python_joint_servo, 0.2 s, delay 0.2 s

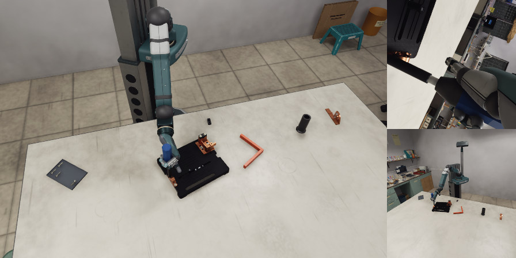R joints 68 53 91 -35 -75, 309 -705 141, -28 -87 -40, 95 -30 0, 0, tips 66 96 79, 21 32 80, 5 27 67. Torso joints 606. Base. Camera 589 -1201 1047, -18 62 -76, 96 29 0
arm.servo_j([1.192, 0.926, 1.584, -0.611, -1.315])
arm.gripper.move(0.000)
arm.move_thumb(0.066, 0.096, 0.079)
arm.move_index(0.021, 0.032, 0.080)
arm.move_middle(0.005, 0.027, 0.067)
torso.move(0.606)
base.move(0.000, 0.000, 0.000)

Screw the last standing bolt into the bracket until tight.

arm.servo_j([1.194, 0.943, 1.571, -0.615, -1.316])
arm.move_thumb(0.065, 0.095, 0.080)
arm.move_index(0.022, 0.032, 0.069)
arm.move_middle(0.005, 0.032, 0.058)
